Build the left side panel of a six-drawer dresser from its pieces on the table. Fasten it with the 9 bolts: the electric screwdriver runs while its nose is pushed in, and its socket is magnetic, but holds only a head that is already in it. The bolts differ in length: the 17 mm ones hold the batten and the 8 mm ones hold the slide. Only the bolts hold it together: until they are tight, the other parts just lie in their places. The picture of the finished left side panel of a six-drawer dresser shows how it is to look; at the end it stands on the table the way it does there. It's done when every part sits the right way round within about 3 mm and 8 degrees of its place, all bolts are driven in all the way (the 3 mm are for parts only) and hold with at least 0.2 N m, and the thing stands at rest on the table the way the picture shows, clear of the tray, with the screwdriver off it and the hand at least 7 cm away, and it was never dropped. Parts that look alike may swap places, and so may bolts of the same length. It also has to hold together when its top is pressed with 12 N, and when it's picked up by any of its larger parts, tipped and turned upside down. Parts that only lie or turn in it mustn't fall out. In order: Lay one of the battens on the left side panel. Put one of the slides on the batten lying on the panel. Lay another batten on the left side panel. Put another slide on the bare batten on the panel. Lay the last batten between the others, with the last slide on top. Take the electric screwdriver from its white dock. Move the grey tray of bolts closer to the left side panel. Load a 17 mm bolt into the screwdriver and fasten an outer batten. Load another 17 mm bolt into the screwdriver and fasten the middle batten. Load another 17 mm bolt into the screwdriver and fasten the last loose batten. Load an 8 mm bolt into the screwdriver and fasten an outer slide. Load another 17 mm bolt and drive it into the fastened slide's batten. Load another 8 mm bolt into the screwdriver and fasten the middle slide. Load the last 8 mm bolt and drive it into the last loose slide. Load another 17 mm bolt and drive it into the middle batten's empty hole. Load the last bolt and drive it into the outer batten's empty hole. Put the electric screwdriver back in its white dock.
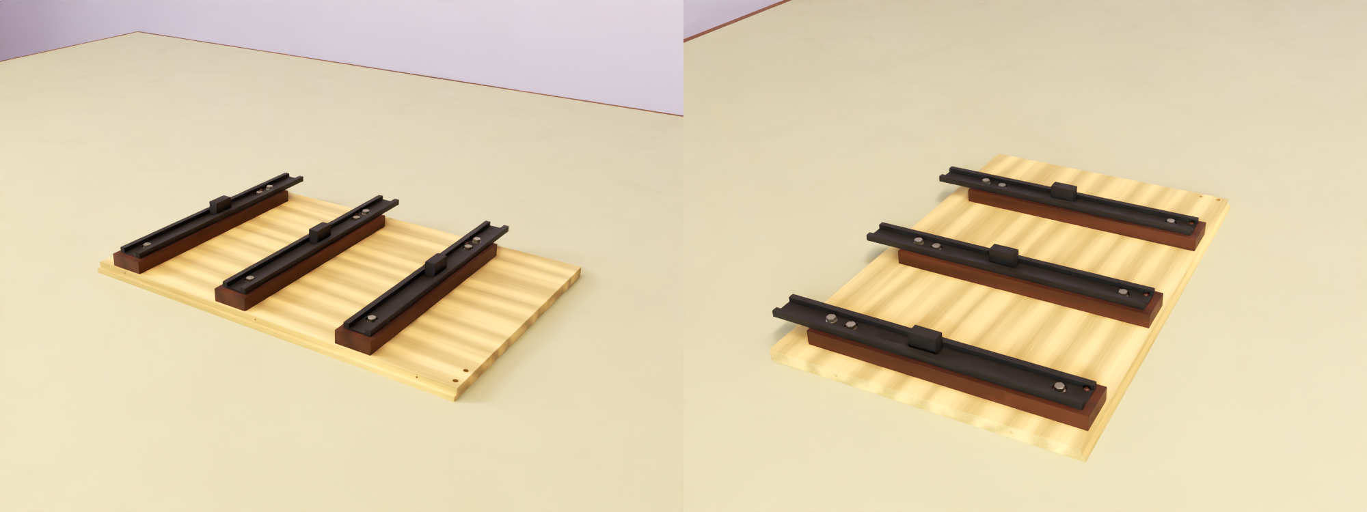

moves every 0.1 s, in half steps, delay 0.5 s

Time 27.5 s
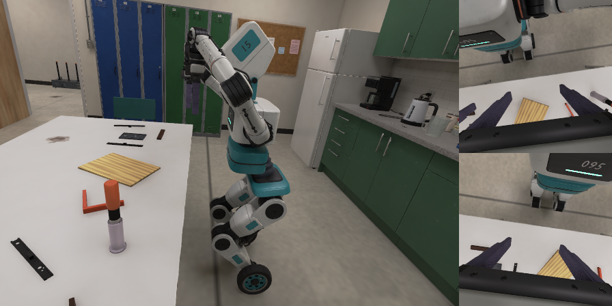C524 R452576558499600501512501401128e461543624 L470564487500600501512501401128e507532432

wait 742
R500502500 L500502500e499494496
hold
Re496490508 Le499486491
hold
Re496484508 Le499482488
Re495482511 Le499480488
Re495480511 Le498476487
Re494482509 Le499478488
Re494480509 Le499476488
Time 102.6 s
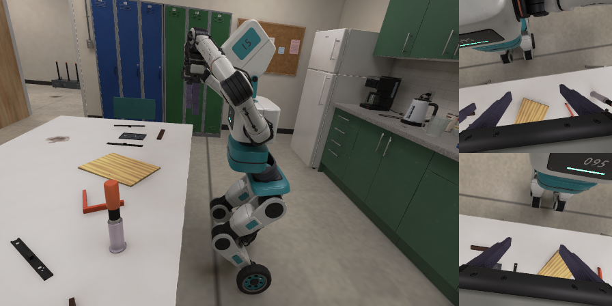C524 R452576558499600501512501401128e461542625 L470564487500600500512500401128e507530431

Re494478509 Le498474487
Re494478509 Le498474487
Re494478509 Le499474488
Re494478509 Le498472489
Re496476508 Le498472489
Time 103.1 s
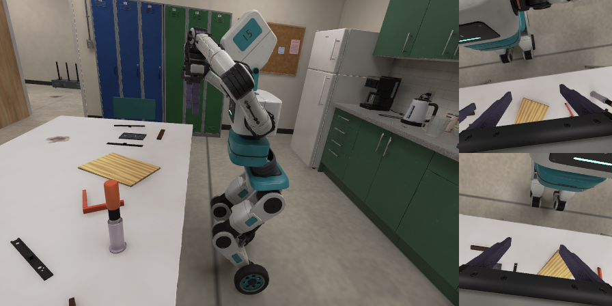C524 R452576558499600501512501401128e459536628 L470564487500600501512500401128e506523427

Re496476508 Le498472489
Re496476508 Le498472489
Re494476506 Le496472491
Re494478506 Le497472492
Re496478505 Le497472492
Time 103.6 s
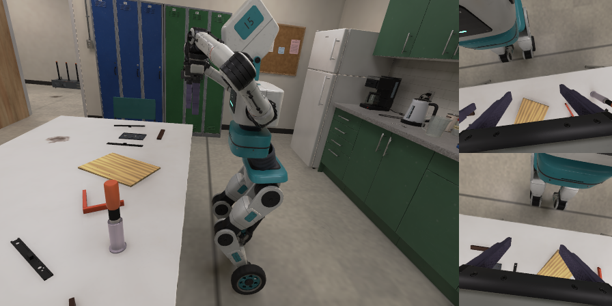C524 R452576558499600501512501401128e458531630 L469564487500600501512500401128e506517425

Re496480505 Le496476493
Re498482504 Le497478495
Re498482504 Le497478495
L500498500
R500498500e497486502 Le498482497
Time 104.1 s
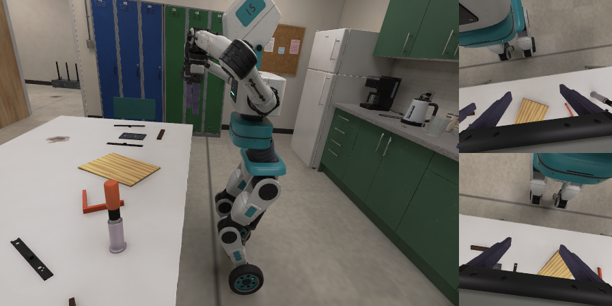C524 R452576558499600500512501401128e456524632 L470564487501600501512500401128e505509422

hold
Re498486501 Le498482497
hold
hold
hold
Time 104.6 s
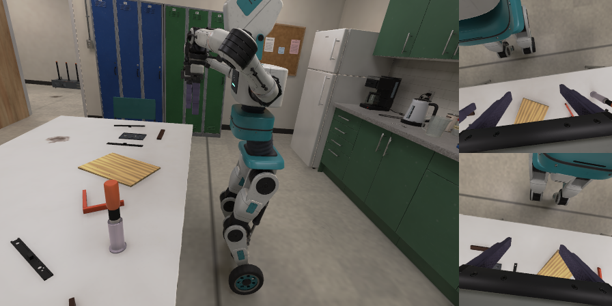C524 R452576558499600500512501401128e456520632 L470564487500600501512500401128e504504421

hold
hold
R500498500 L500498500
hold
hold
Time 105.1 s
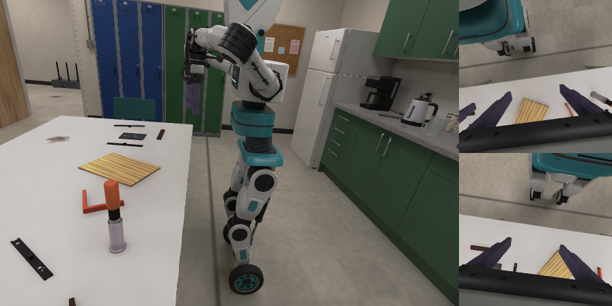C524 R452576558500600500512501401128e455517633 L470564487501600501512501401128e504500420

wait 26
B500500501
R501500497 L502500499 B498500506
R499500491500498500500 L506500491500498500500 B495500515
R498500479500494500500 L513500484500494500500 B491500526
R498498472500492500500 L519500478500492500500 B487500537
R499498469500490500500 L521500477500490500500 B484499546
R500500471500490500500 L520498480500490500500 B481499554
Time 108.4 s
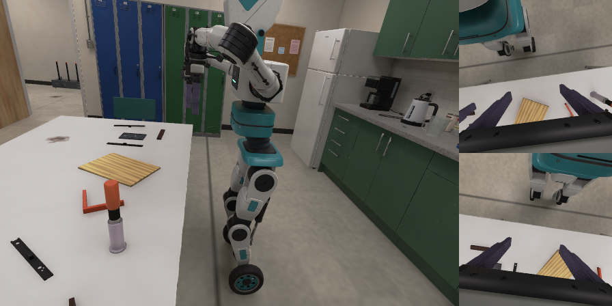C524 R452576558500600500512500401128e455517633 L470564487501600501512500401128e504500420

R501500476500492500500 L521498484500492500500 B479499561
R503500476498494501500 L519500485500494500500 B477499567
R504500478498494501500 L517500486500494500500 B475498572
R505500482 L515500490500494500500 B474498576
R504498488501496502500 L514500496 B473498578
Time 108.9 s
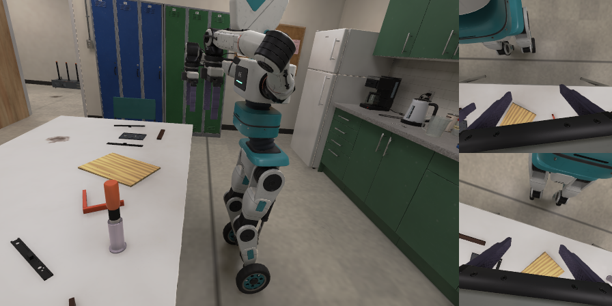C524 R457576541500600500532500405128e450517618 L488564475500600501531501405128e528503415

R504500492 L509500496499498498500 B473498579
R502500496500498500500 L506500498499498498500 B473498578
B474498576
R498500504 L497498502 B475498573
R496500505498502501500 L493498500500502500500 B477498569
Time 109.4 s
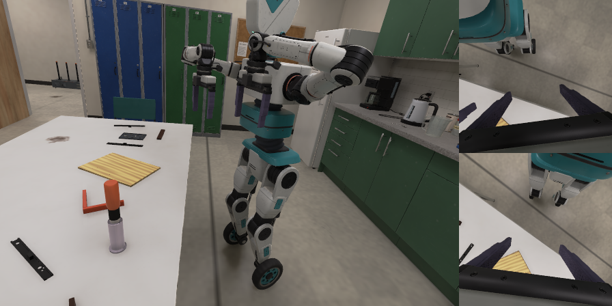C524 R478576513499600501563501422128e447517581 L531564463500600501563501422128e592506420

R492500510498504501500 L488500501500504500500 B479499563
R489500512499504498500 L482502502500506500500 B482499555
R486500514499506498500 L479500502500506500500 B484499546
R482502517500508500500 L475500502500506500500 B487499538
R482500519500508500500 L474500501500508500500 B490500528
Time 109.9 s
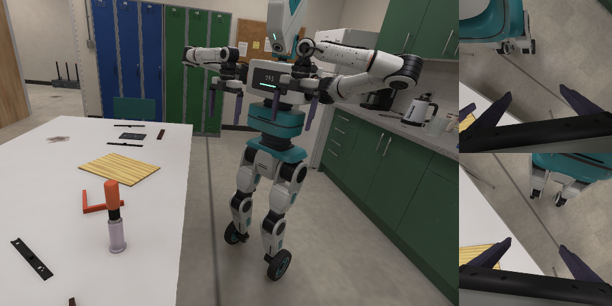C524 R501576501499600500581501442128e452517560 L565564465500600501581500442128e631506437

R481500518502508499500 L473500499500508500500 B494500518
R479500519502508499500 L470500498500508500500 B498500508
R479500519500508500500 L471500500500508500500 B503500503
R484500516500506500500 L478500500500506500500 B510500503
Le491490501 B518500507
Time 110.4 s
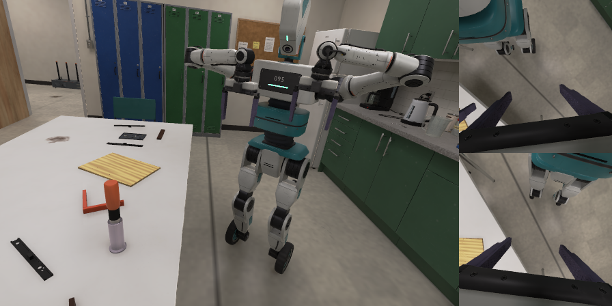C524 R515576499499600499588500453128e458518547 L583564473500600501588501452128e657504459

R502502496 B525501511
R504502492500498500500 L505502497500498500500 B532501514
R504502492 L509500499 B539501517
R504500492500498500500 L507500500500498500500 B546501520
R504500492 L504500499500498500500 B551501522
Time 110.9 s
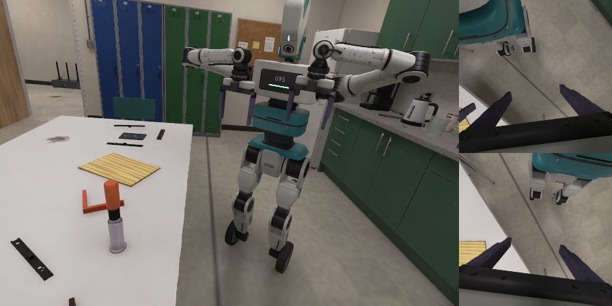C524 R511576500499600499586500449128e454518549 L578564471500600501586501449128e652502457

R503500493500496500500 L506502498500496500500 B556501524
R502500496 L506500501 B560501526
R505502497 L506500501 B564501527
R504502495 L504500499 B567502528
R502500496503498501500 L504502499502498499500 B569502530
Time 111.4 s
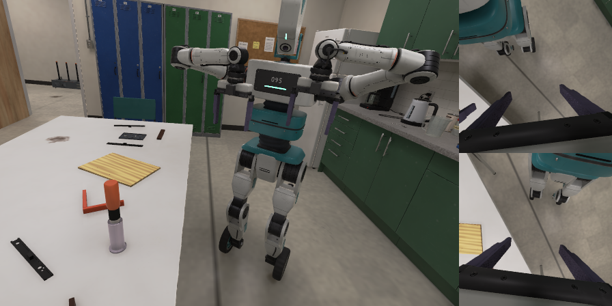C524 R506576477499600499590500456128e447518524 L575564453500600500590500456128e650501446

R503500498 L504502499 B570502531
R503500498 L503500501 B571502530
B570502530
R500500500 B569502530
B567502529
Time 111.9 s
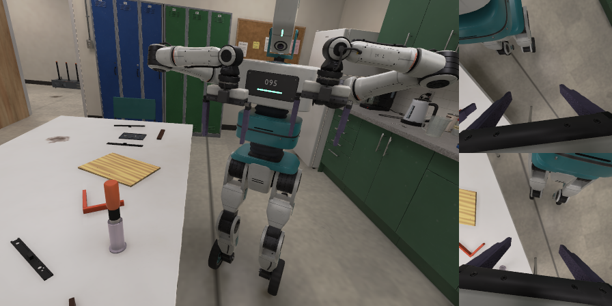C524 R500576438500600499594500467128e436518481 L572564423500600500594500467128e647502425

L500500500 B564502527
R498500501 L497500499 B561501526
R497500502 L497500499500502500500 B556501524
R495500503499502498500 L497500499 B551501522
R496498505 L497500499 B545501519
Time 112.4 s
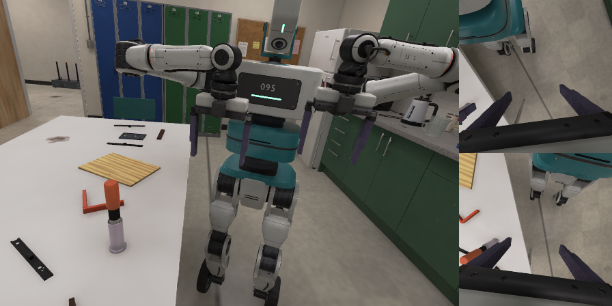C524 R497576396499600500598501479128e430518430 L570564389500600501598500479128e645502400

R496498505498502501500 L494498499498502501500 B539501517
R495500503498502501500 L493498497 B533500514
R493500504500502500500 L494500499500502500500 B526500511
R492500506500504500500e493494507 L492500498500504500500 B518500508
R492498506 L492498498 B511500505
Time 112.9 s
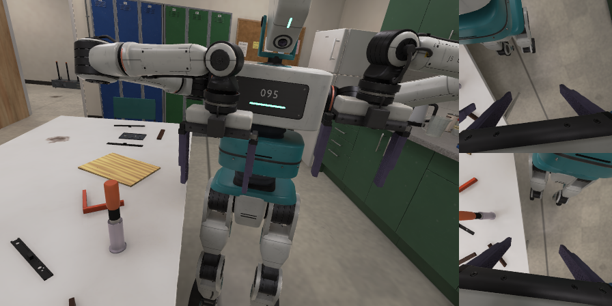C524 R498576362500600500599500487128e427518388 L571564361500600501599500488128e644502378

R494498506500502500500 L493498500500502500500
R493500504500502500500 L492500498500502500500
R493500504500502500500
R495500503500502500500 L497500499498502501500
L499500498
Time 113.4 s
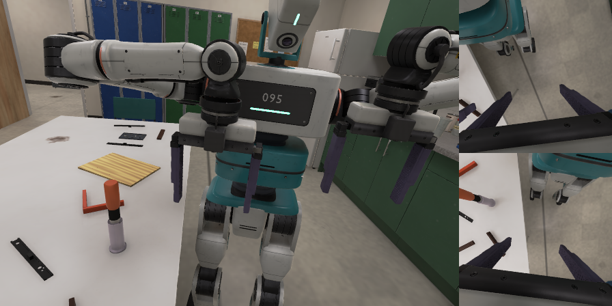C524 R497576346499600500599501489128e426518368 L571564347500600501599501489128e644501366

hold
hold
hold
hold
hold
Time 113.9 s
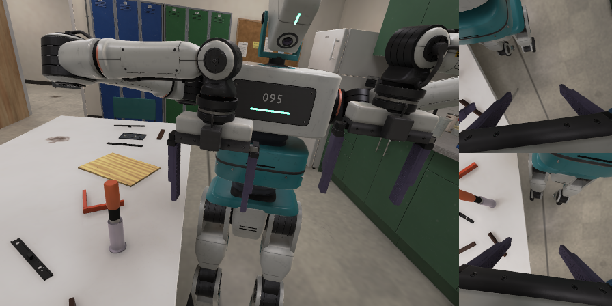C524 R496576347500600500599500488128e424517368 L569564347499600500599501488128e643501364

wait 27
R494504499500504500497
R486512497500514500500
R473524492500528500489
R457538486500546500500
R446548483500558500488
R440554482500564500500
R438556483500564500492
R441556484500564500500
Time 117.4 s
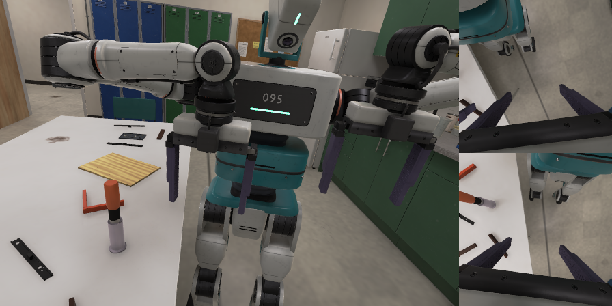C524 R495577346499600500599501483128e423518368 L569564347499600500599501488128e643501364

R441554484498566501491e470518534
R440552482498566501500
R437554482500564500492
R439556480500564500500
R439556480500566500491
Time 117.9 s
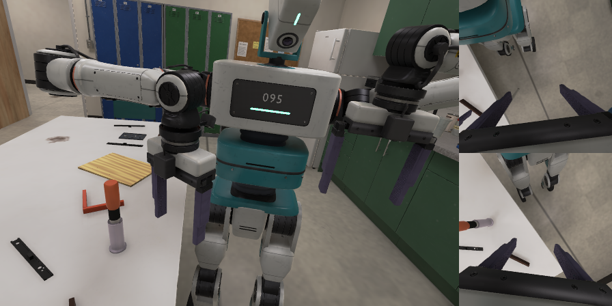C524 R479592342500600501572501431100e412527378 L569564347499600500599501488128e643501364

R440556482498566501500
R438558483498564501491
R439558480498564501500
R440558478500564500492
R441558479500564500500e497514507
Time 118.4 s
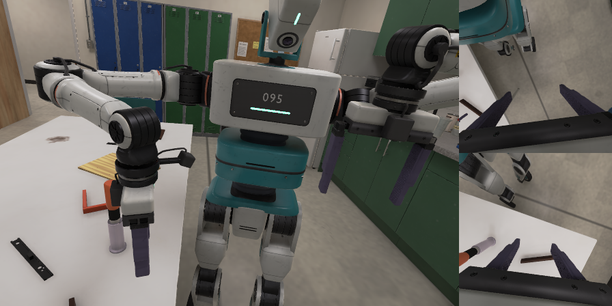C524 R464605337500600501524501403083e406532385 L569564347499600500599501488128e643501364

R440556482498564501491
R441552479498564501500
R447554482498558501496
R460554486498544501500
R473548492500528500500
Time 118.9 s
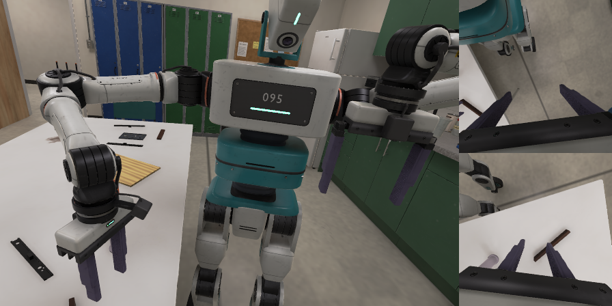C524 R448621332500600501463501407057e403538390 L569564347499600500599501488128e643501364

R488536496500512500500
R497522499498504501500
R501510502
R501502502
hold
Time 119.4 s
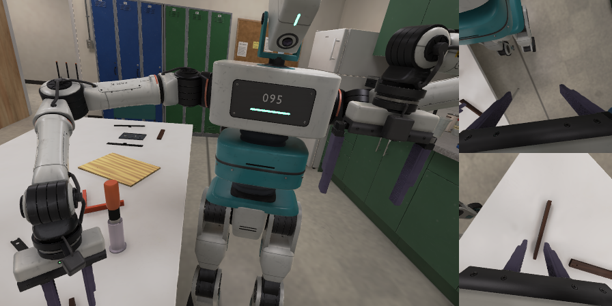C524 R433637327500600501420501440044e404543391 L569564346499600500599501488128e643501364

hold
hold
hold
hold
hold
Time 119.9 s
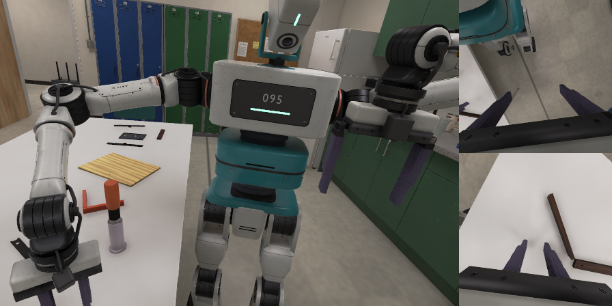C524 R432642326500600500416500446044e404545390 L569564347499600500599501488128e643501364

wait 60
R500498493500494500500
R501494480500488500500
R501490458500476500500
R501486437500462500500
R503484426500452500500
R508482422500450500500
R507492435500458500500
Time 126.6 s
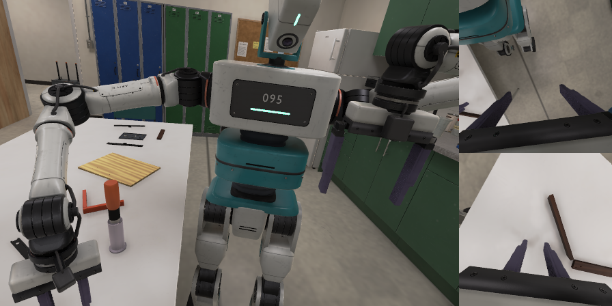C524 R432642325500600500418500443044e405545390 L569564347499600500599501488128e643501364

R502510453498468501500
R499520474498482501500
R498520487498492501500
R498514494
hold
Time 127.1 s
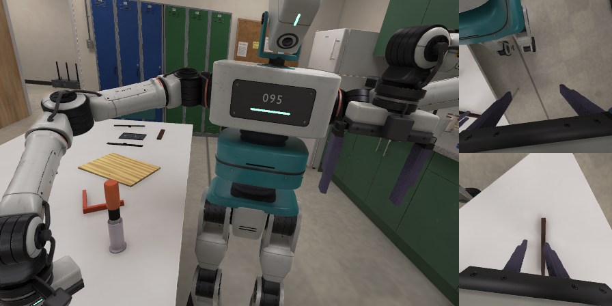C524 R433638307501600501445501416044e413546377 L569564346499600500599501488128e643501364

R500502500
hold
hold
hold
hold
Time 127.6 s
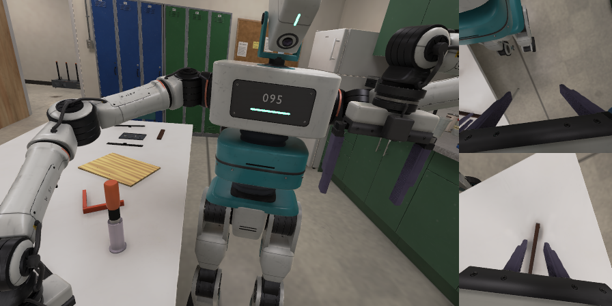C524 R433642302500600501456501410044e420549372 L569564346499600500599501488128e643501364

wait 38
R501502502
R504510502
R506518501502502499497
R507522500502502499507
R506522498500500500505
R503516498
R500510500
R500504500
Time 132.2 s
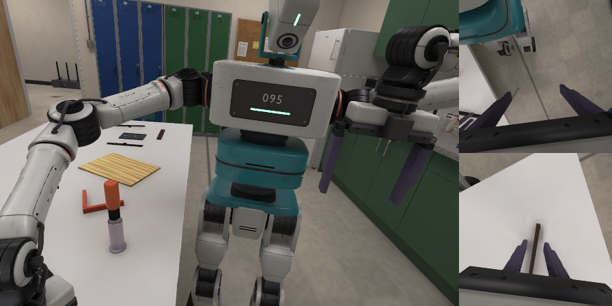C524 R433644303500600501455501410044e420550372 L569564347499600500599501488128e643501364

hold
R500500500500500500461
hold
hold
hold
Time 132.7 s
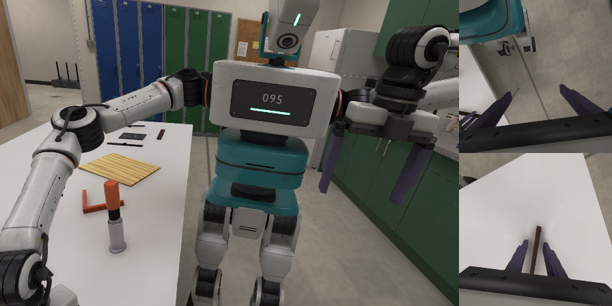C524 R434648302500600501455501411039e422552371 L569564347499600500599501488128e643501364

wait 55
R500496500
R500482500
R500464500
R500448500
R501440502e486464504
